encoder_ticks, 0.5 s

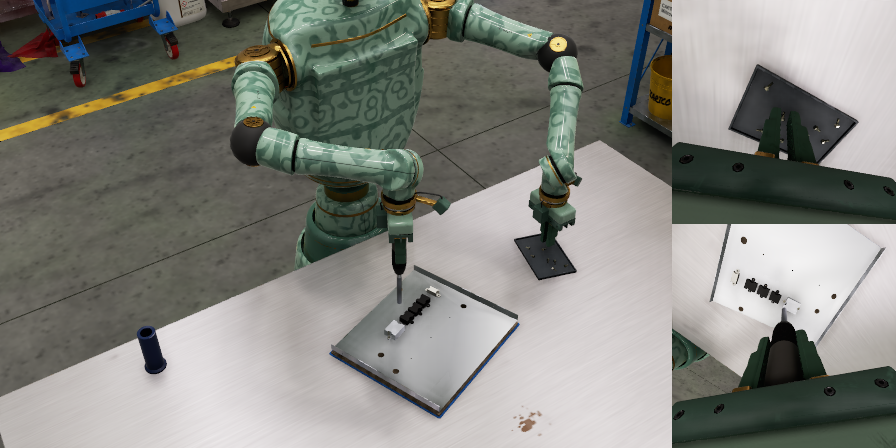R joints 103 34 -99 83 -116 102 -42, 551 -192 239, 0 1 -100, 86 -51 -1, 29. L joints 91 35 -119 79 -107 66 -65, 524 255 35, 0 0 -100, 100 -2 0, 9. Torso joints 327. Base. Camera 1606 -897 1380, -68 36 -64, 51 86 -5
3224,2431,921,2995,729,3209,1565,29,3082,2451,689,2946,828,2803,1312,9,327,0,0,2048

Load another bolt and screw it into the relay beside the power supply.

3225,2431,921,2996,729,3210,1566,0,3062,2443,691,2925,829,2786,1301,10,327,0,0,2048
